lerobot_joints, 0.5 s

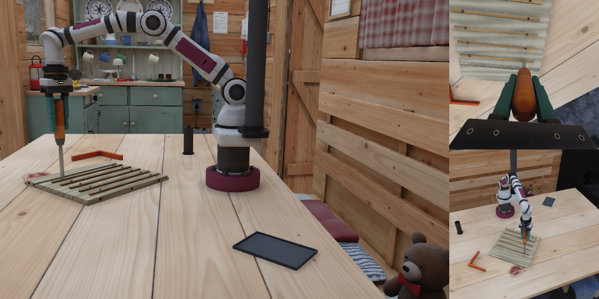R joints 1 46 61 -25 87 15, 514 -11 941, 0 0 -100, 67 74 0, 30. Camera 188 1221 1149, -13 -97 -22, -99 12 2
{"j1.pos": 1.3, "j2.pos": 46.1, "j3.pos": 60.7, "j4.pos": -25.3, "j5.pos": 86.8, "j6.pos": 15.2, "grip.pos": 37}

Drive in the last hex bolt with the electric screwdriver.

{"j1.pos": 1.2, "j2.pos": 46.4, "j3.pos": 61.1, "j4.pos": -24.9, "j5.pos": 85.9, "j6.pos": 15.7, "grip.pos": 1}
